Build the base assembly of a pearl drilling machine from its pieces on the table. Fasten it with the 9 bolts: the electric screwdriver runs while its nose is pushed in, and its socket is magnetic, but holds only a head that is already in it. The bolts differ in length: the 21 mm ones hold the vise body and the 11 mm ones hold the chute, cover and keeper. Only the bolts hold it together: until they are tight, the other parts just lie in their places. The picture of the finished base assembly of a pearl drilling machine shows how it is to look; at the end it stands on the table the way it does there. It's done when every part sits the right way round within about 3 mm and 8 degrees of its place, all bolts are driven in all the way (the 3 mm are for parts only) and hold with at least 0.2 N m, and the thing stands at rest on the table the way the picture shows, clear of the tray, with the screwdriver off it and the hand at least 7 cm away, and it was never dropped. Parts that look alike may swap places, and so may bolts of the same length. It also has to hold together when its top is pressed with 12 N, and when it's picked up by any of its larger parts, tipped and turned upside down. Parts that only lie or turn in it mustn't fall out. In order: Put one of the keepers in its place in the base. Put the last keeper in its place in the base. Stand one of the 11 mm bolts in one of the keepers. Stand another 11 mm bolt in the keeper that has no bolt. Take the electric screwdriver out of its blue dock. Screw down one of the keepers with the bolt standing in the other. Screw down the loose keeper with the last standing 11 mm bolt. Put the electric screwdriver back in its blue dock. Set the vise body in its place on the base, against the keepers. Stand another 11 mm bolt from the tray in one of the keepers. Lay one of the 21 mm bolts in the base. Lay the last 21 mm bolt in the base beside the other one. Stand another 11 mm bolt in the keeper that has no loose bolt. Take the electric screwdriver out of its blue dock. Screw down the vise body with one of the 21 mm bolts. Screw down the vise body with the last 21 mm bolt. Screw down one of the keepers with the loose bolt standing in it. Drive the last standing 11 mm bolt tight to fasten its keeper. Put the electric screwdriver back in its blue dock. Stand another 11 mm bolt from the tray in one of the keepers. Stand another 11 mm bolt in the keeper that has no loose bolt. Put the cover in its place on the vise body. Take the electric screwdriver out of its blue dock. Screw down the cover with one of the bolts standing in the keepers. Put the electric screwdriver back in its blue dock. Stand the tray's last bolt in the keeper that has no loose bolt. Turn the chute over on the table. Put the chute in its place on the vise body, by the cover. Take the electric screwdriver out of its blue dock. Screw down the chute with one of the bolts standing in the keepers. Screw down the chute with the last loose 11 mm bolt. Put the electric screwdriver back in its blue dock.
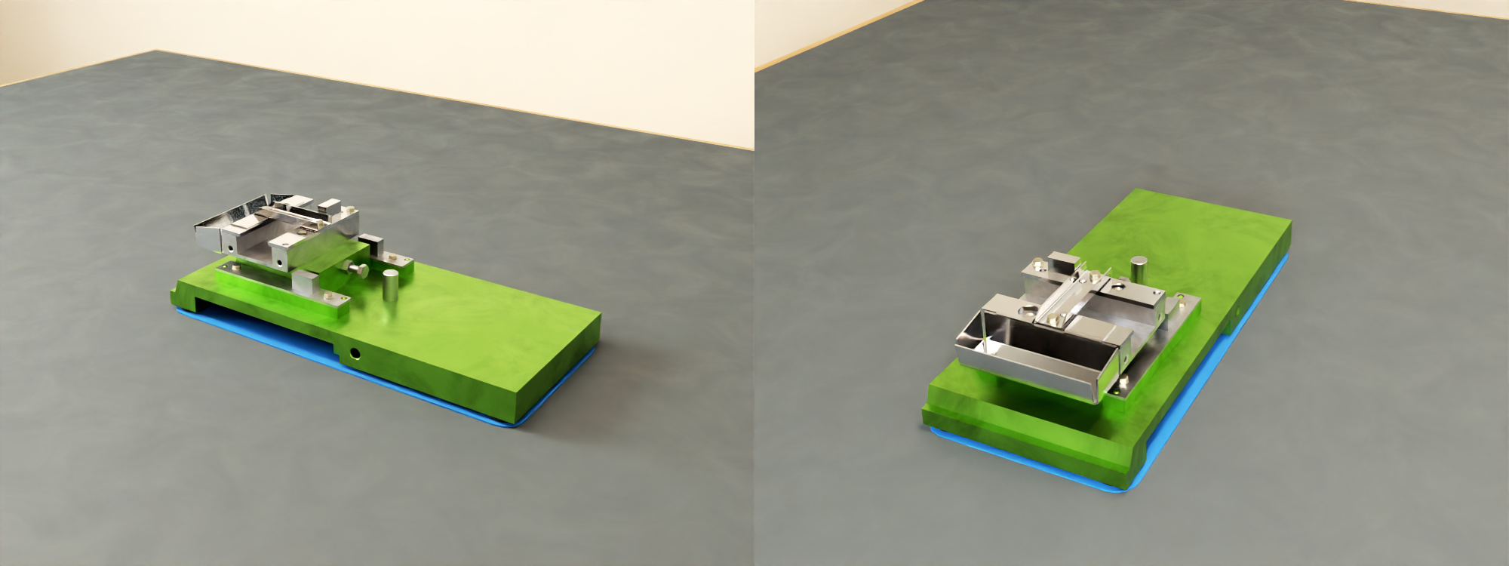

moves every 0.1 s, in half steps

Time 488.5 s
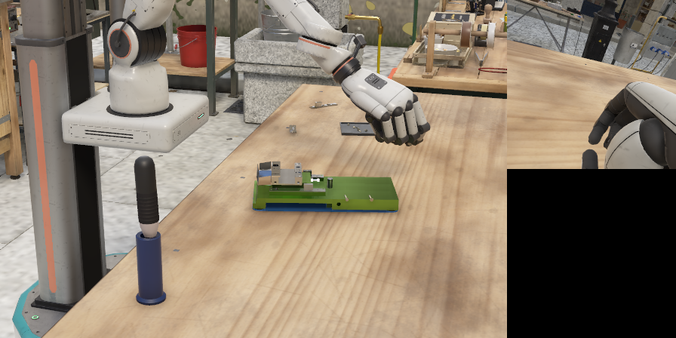C519 R585644682528595512572488431001t524550654i526583657m509562606r486557593l470556585e471529742

R502500536500514500500
R502498538501512498500
R499500528501510498500
R501500513
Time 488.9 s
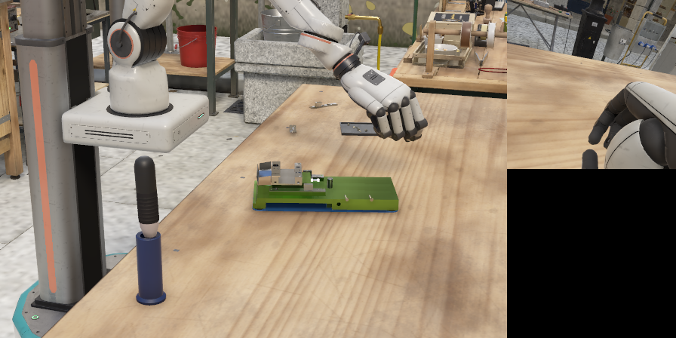C519 R586643688530595510565487425001t524550654i526583657m509562606r486557593l470556585e470527747

R498500504
hold
hold
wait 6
R499498502
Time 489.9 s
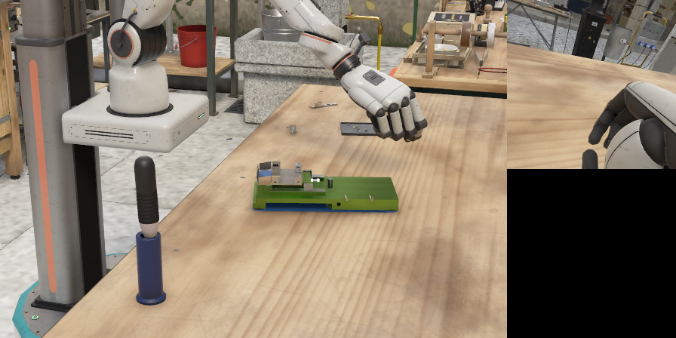C519 R586644688530595510565487425001t524550654i526583657m509562606r486557593l470556585e470527747

R500500515500502500500
R500500530500504500500
R499498539500504500500
R497500542500506500500
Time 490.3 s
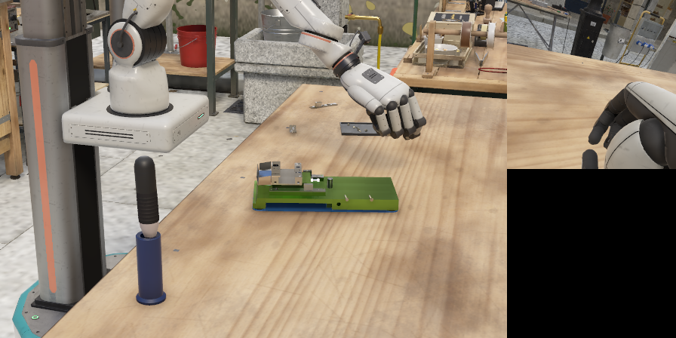C519 R587644693530595509564487424001t524550654i526583657m509562606r486557593l470556585e470526749

R497500564501516498500
R494504591499528497500
R489504604499536497500
R486504600498538499500
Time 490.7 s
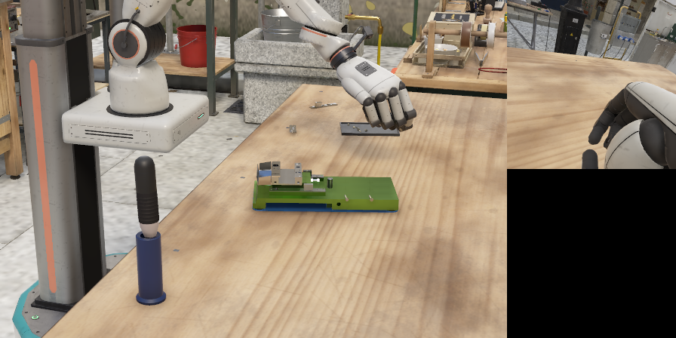C519 R586644710534594503548485413001t524550654i526583657m509562606r486557593l470556585e468523759

R484506595498536504500
R485508593500536504500
R483506586502536505500
R483502582503536508500
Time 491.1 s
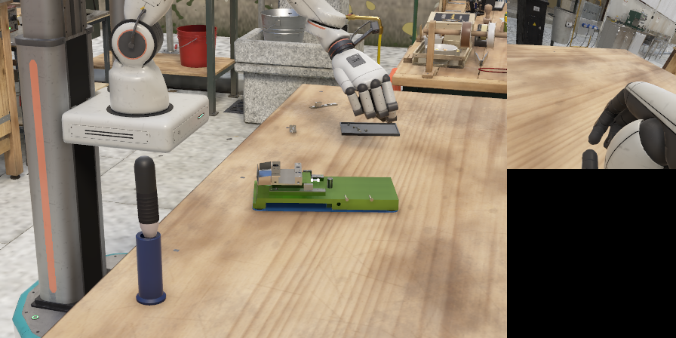C519 R583645729533594492522485404001t524550654i526583657m509562606r486557593l470556585e471523769

R482500575505536509500
R481502570505536509500
R480504563508536508500
R478506558510536508500
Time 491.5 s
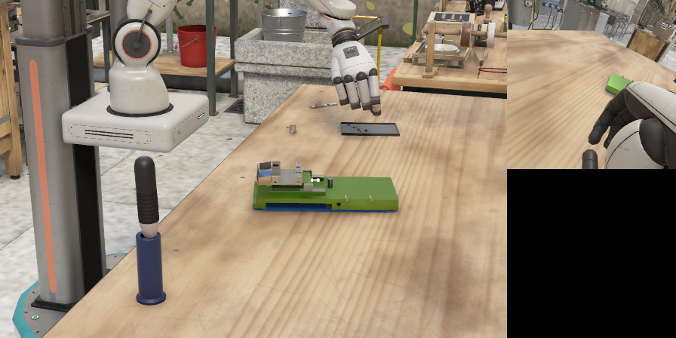C519 R579645745525596487495488401001t524550654i526583657m509562606r486557593l470556585e476527776

R480508552511536509500
R481508551513534510500
R480506548513534510500
R479504545513534510500
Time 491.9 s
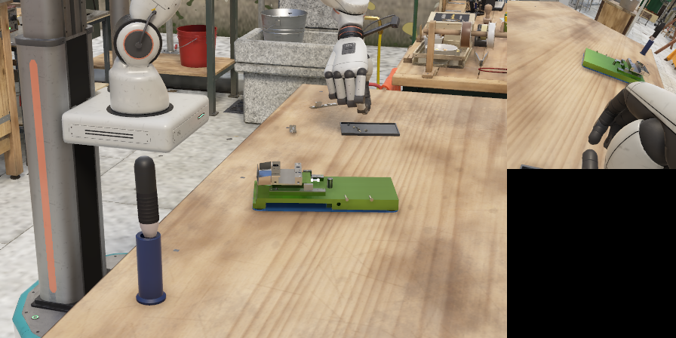C519 R574647756516598489469495405001t524550654i526583657m509562606r486557593l470556585e483531781

R480504542515534511500
R478506541517532511500
R473508543517530511500
R469510543516528513500
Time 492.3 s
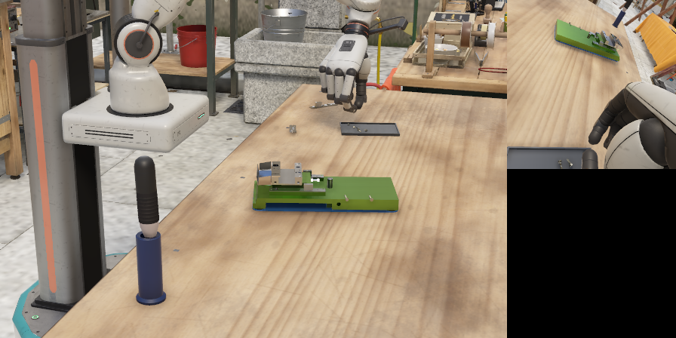C519 R568649767507600497446501416001t524550654i526583657m509562606r486557593l470556585e488535782

R472516540510518513500
R480522533504504510500
R489516517
R496504505
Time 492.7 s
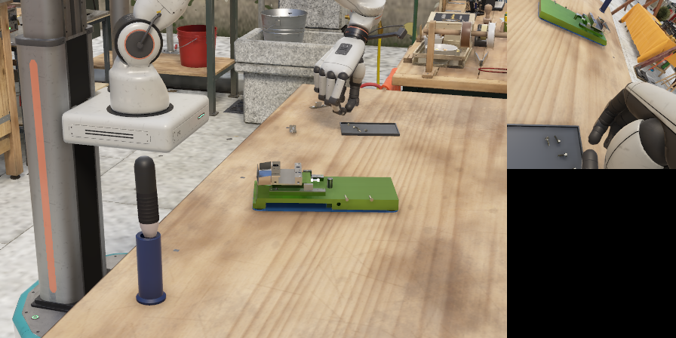C519 R564653774500600500441500420001t524550654i526583657m509562606r486557593l470556585e491538784

hold
hold
R499498497
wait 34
R503502499
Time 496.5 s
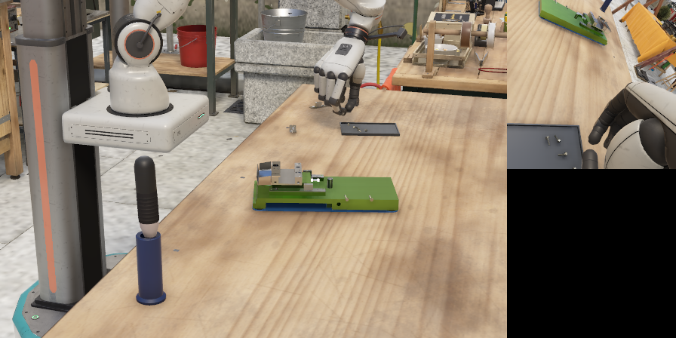C519 R564653774500600501441501420001t524550654i526583657m509562606r486557593l470556585e491538784

R517514496
R526526494
R526530494500498500500
R519528495
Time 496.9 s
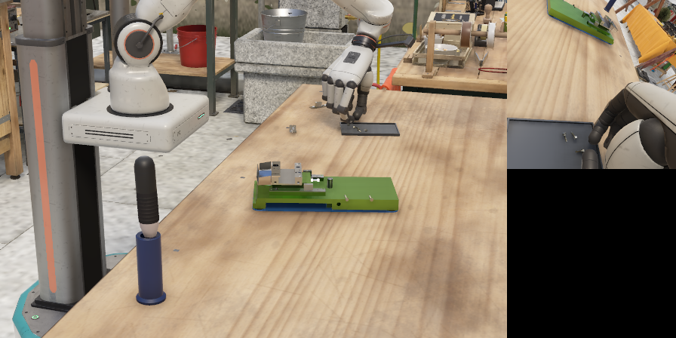C519 R569659773499600501441500419001t524550654i526583657m509562606r486557593l470556585e496543785

R510524496
R503518497
R499508497
R498500499
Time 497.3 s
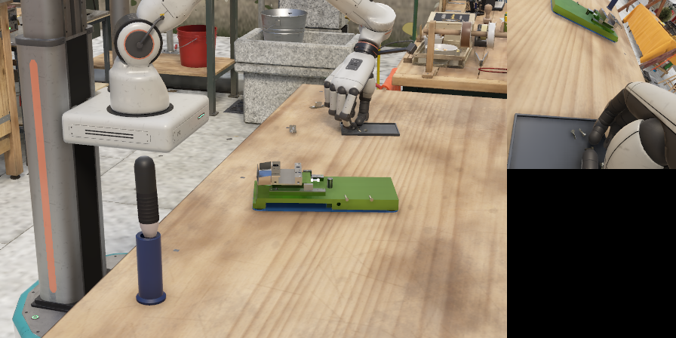C519 R570662773499600501441500419001t524550654i526583657m509562606r486557593l470556585e498546785

hold
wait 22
R499500497
R499502497
R498504499
